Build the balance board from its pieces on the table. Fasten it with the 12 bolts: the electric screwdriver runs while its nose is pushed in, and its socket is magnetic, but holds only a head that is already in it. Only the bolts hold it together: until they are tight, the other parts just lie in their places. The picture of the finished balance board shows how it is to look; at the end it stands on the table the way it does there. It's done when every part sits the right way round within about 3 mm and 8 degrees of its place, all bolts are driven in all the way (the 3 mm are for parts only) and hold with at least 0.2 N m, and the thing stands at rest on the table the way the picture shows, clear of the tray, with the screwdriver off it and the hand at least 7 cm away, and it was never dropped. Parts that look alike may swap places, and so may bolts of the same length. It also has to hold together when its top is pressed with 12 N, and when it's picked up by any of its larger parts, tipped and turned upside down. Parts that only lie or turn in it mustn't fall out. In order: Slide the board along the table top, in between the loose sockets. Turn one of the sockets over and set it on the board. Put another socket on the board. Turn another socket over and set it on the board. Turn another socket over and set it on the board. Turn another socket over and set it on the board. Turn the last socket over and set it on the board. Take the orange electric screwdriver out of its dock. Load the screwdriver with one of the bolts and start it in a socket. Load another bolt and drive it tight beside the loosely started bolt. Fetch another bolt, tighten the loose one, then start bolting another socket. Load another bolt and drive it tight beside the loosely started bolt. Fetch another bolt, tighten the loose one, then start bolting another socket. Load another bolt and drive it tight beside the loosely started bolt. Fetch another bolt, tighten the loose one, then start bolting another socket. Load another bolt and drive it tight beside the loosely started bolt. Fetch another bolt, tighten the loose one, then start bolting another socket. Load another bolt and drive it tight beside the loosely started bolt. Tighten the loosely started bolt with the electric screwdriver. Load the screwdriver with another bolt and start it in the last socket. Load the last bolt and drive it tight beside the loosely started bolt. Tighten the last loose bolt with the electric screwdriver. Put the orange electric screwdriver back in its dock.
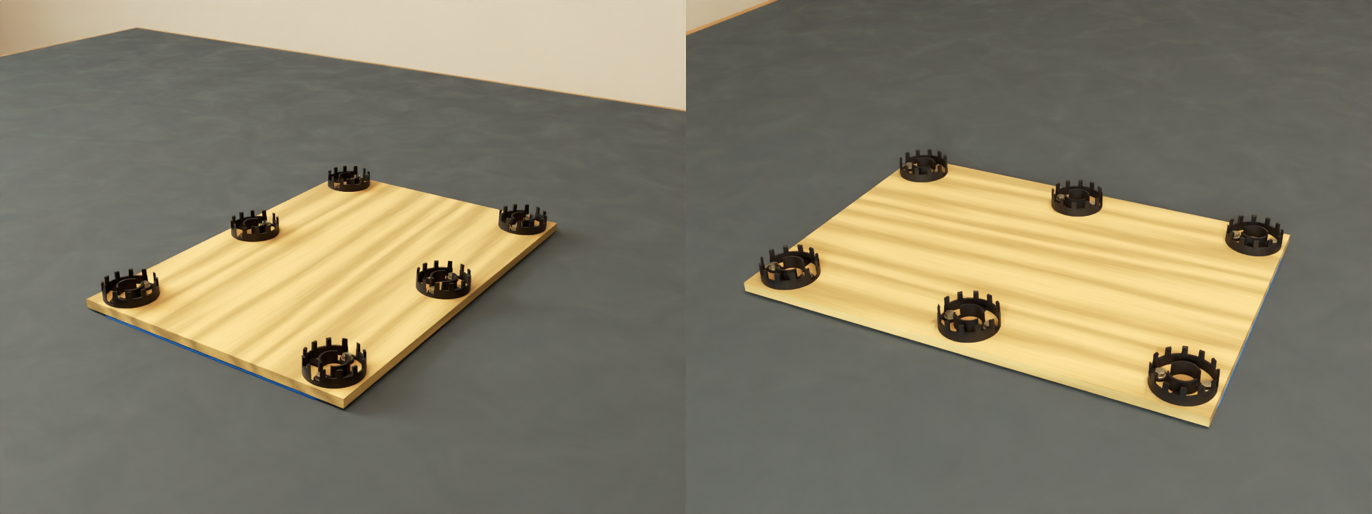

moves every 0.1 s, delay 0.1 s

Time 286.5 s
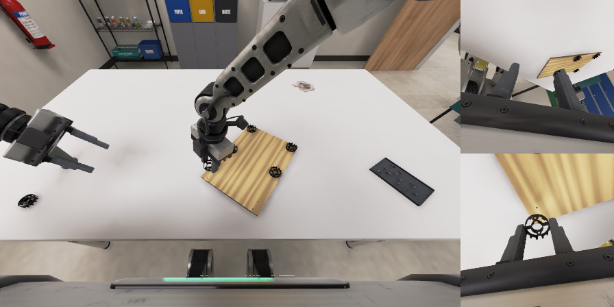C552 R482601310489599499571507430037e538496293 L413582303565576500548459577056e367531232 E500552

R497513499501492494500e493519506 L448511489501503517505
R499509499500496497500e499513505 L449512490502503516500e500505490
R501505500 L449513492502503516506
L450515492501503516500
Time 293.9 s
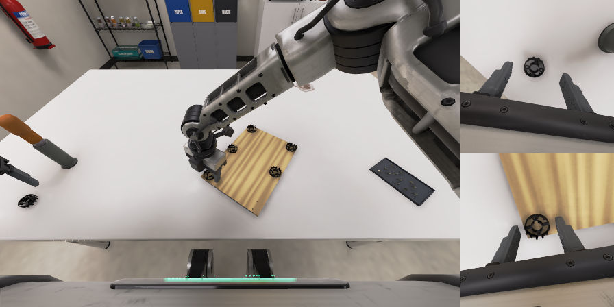C552 R481612309501600501581500441056e537512299 L348605290500600500573500568076e367533223 E500552

L501501500500500500495
R500497500e504502502 L501504498
R501493500 L500508496500500499488e500502499
R505488500 L501513496500499499500
R510482500 L501517496500499500494
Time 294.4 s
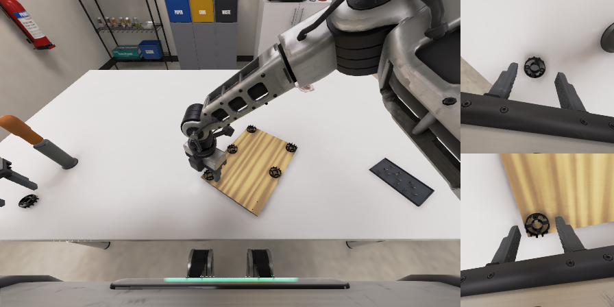C552 R481610309501600501581500441056e539512299 L348608289501600500573500569060e367534223 E500552

R518477503 L501516498
R527476504 L500512499
R536477505499500500500 L500508499
R542479505 L500504499500500500473
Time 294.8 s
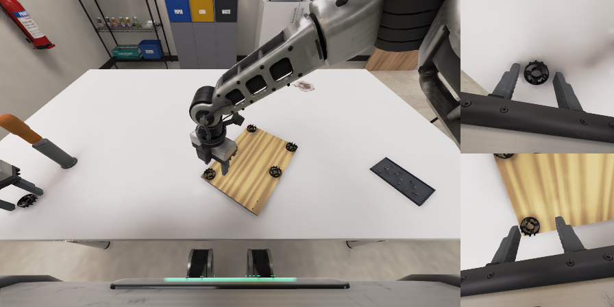C552 R489601310501600501581500441056e547505298 L348613289500600500572500569054e367532224 E500552

R546480506 L500502500
R547482506
R548486506
R548489506
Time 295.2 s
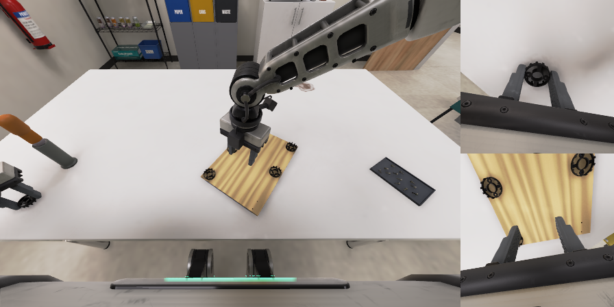C552 R511591312500600500581500441056e572497293 L348614289500600500572500569037e367532224 E500552

R549493507500500500500e551509485
R548496508e552521485
R543501507
R534503505e531515486
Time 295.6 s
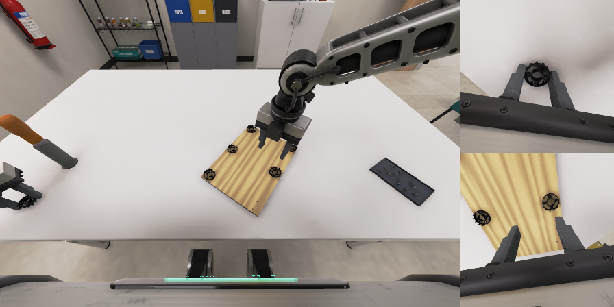C552 R533589315499600500581501441056e593503285 L348614289500600500572500569037e367533225 E500552

R524502503e523515489
R516502502
hold
hold
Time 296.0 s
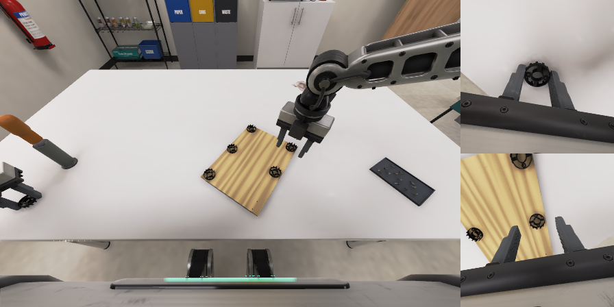C552 R542589316500600500581500441056e599507282 L348614288500600500572500569037e367533224 E500552

R500500500
hold
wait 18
R499500500500502501500 L500499500
R496499500500505505500 L500496500
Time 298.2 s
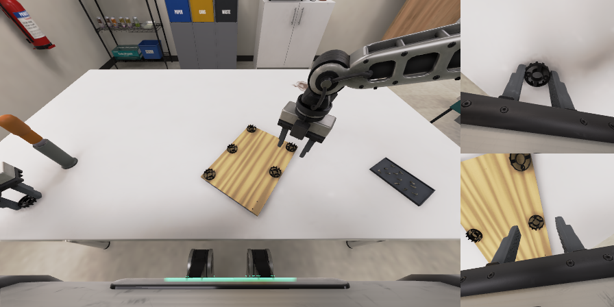C552 R542589316500600500581500441056e600507282 L348614288500600500572500569037e367532224 E500552

R493497500499510510500 L500492501
R490494500498518515500 L502487501500499499500
R487492500495524520500 L505485501500499497500
R484491500492528525500 L510484502500500495500
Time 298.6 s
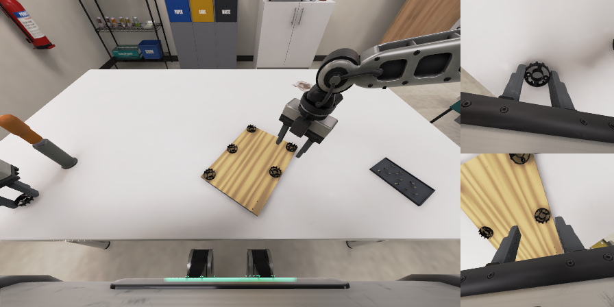C552 R539588317486599500569510429056e604509279 L349611289501600500572499569037e367532223 E500552

R482490502489530528500 L516485503500500493500
R480489502485530528500 L520488503500499490500
R479488502482528528500 L521491503500499489500
R479488502480526528500 L522492504500500489500
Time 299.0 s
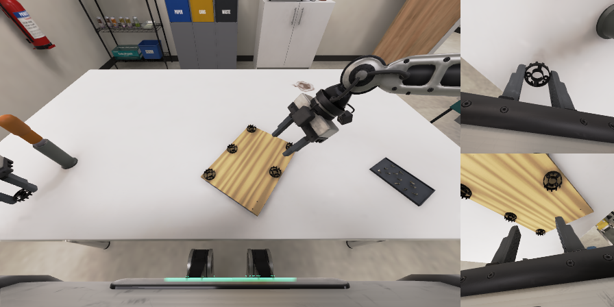C552 R532583317448585500525515404056e613518271 L355604290512599500571492570037e367532222 E500552

R480489502477523528500 L523491505500500489500
R481489502474520529500 L523491505500499489500
R482489502472518529505 L523492505500499488500
R482490501470515528500 L522492505499500488500
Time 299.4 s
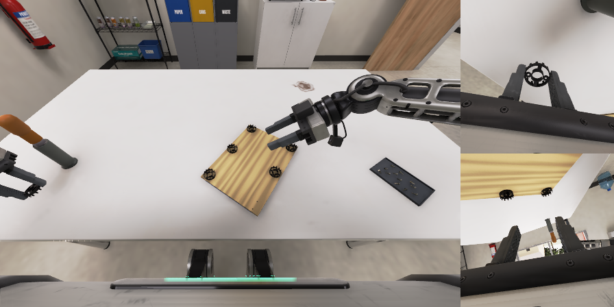C552 R523578318416555500489482402056e616528268 L365600292528596500568480571037e367532223 E500552

R483491501470511527500 L521491505499499489500
R482492502472507525500 L522491504500499489500
R482494502477505522500 L522491504500500489500
R482496501483503516500 L522491505500500489500
